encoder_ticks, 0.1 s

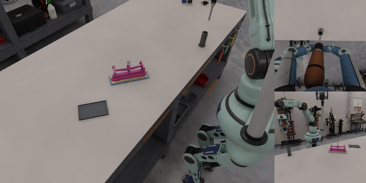R joints 55 35 57 10 83 64, 366 -478 335, 4 3 -100, -50 -86 -5, 22, tips 0 -26 144, 14 7 142, -14 8 142. Torso joints 253. Base. Camera -12 787 836, 42 -55 -73, -80 -60 -1
2672,2452,2695,2165,2989,2779,22,0,-26,144,14,7,142,-14,8,142,253,0,0,2048

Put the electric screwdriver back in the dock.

2668,2457,2720,2166,2959,2777,7,-1,3,127,5,-4,135,6,-17,122,253,0,0,2048
